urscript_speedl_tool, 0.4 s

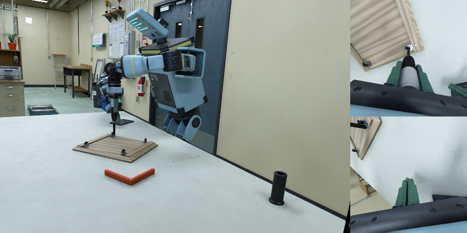R -335 366 1562, 43 78 -47, -65 62 43, 2. L -303 254 1311, 2 100 0, -55 1 83, 31. Base. Camera 419, 1 20 98, 100 -6 0

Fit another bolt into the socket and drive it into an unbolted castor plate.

speedl(in_tool([0.071, -0.038, 0.018, 0.54, 0.26, -1.11]), a=5) # right
rq_move(255) # right
speedl(in_tool([-0.001, -0.001, 0.001, 0.00, 0.00, 0.00]), a=5) # left
rq_move(254) # left
set_base([0.000, 0.000, 0.000])
